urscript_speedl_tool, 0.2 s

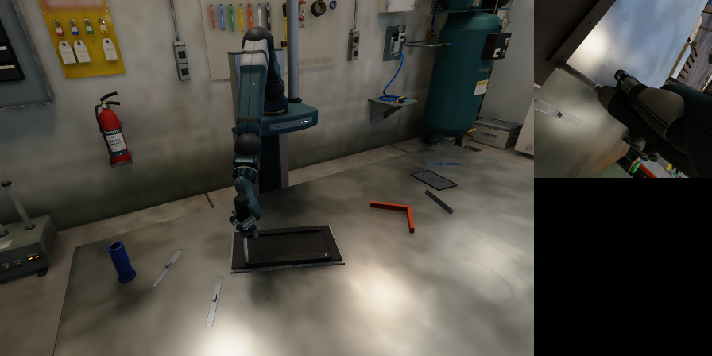R -122 443 562, -68 49 -54, 73 37 -57, 0, tips 67 95 77, 22 33 74, 5 34 71. Base. Camera 600, -2 47 88, 100 5 0

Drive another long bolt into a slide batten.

speedl(in_tool([0.000, 0.000, 0.000, 0.00, 0.00, 0.00]), a=5)
rq_move(255)
set_thumb([0.000, 0.000, 0.000])
set_index([0.000, 0.000, 0.000])
set_middle([0.000, 0.000, 0.000])
set_base([0.000, 0.000, 0.00])
